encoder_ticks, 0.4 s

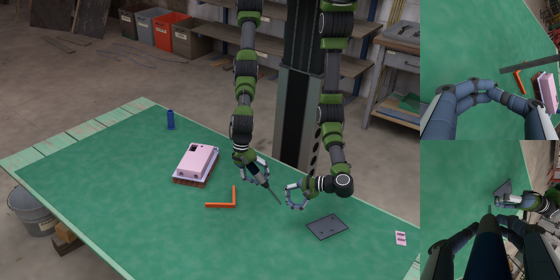R joints -37 51 35 -3 -74 -94, 595 262 235, -26 56 -78, -62 52 58, 26, tips 0 -25 145, 12 18 146, -12 19 146. L joints 41 15 61 73 -105 48, 530 352 116, 47 -49 -73, 0 -83 56, 0, tips 0 3 128, 12 -2 130, -12 -3 130. Torso joints 735. Base. Camera 1633 964 1231, -61 -57 -55, -68 73 -1
1631,2632,2447,2019,1210,984,26,0,-25,145,12,18,146,-12,19,146,2517,2215,2739,2882,850,2590,0,0,3,128,12,-2,130,-12,-3,130,735,0,0,2048

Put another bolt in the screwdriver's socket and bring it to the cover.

1631,2631,2450,2019,1207,984,11,0,-4,137,12,0,138,-12,3,141,2511,2224,2717,2884,856,2586,0,0,1,127,12,0,128,-12,1,128,735,0,0,2048
